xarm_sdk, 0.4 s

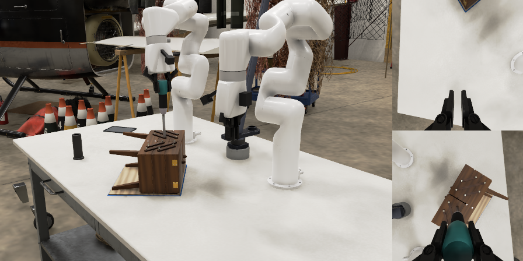R 364 -3 352, 4 23 -97, 99 -13 1, 36. L 393 425 281, 1 0 -100, -96 -27 -1, 12. Camera 1191 1366 635, -56 -78 -27, -81 58 -2
right.set_servo_cartesian([364.1, -3.3, 351.7, 179.6, -13.6, 82.8])
right.set_gripper_position(348)
left.set_servo_cartesian([393.4, 425.3, 281.1, -179.6, 0.1, -74.3])
left.set_gripper_position(117)

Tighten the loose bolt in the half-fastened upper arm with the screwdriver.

right.set_servo_cartesian([362.6, -4.4, 341.3, 179.9, -13.0, 82.7])
right.set_gripper_position(258)
left.set_servo_cartesian([393.3, 425.1, 281.1, -179.6, 0.2, -74.3])
